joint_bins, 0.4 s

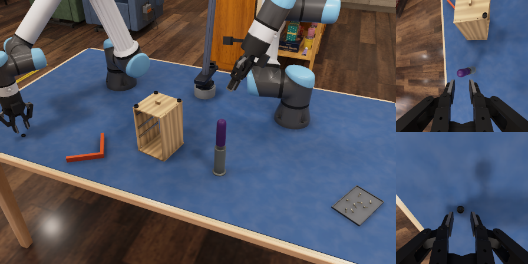R joints -29 19 115 133 90 85, 577 -551 50, -1 1 -100, -91 41 1, 33. L joints -11 -29 122 108 67 75, 437 259 331, 31 -35 -89, -93 6 -35, 28. Camera 1363 506 845, -75 -30 -59, -37 93 0

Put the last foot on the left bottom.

127 132 131 136 127 127 80 128 128 128 128 128 128 82
